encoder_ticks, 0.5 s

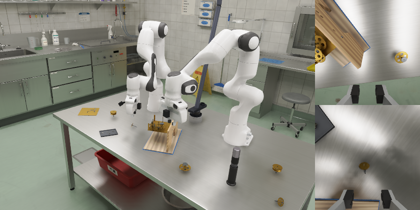R joints -4 0 22 163 1 17 76, 404 -253 100, 0 0 -100, -86 -50 0, 44. L joints 8 -2 17 140 2 42 14, 494 162 216, 0 -1 -100, 16 99 -1, 26. Camera 1508 967 858, -68 -62 -39, -68 73 3
1999,2045,2295,3905,2059,2241,2915,44,2135,2022,2239,3643,2067,2525,2206,26

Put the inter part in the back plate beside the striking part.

1999,2045,2295,3905,2059,2242,2915,44,2059,2082,2164,3647,2043,2464,2367,26
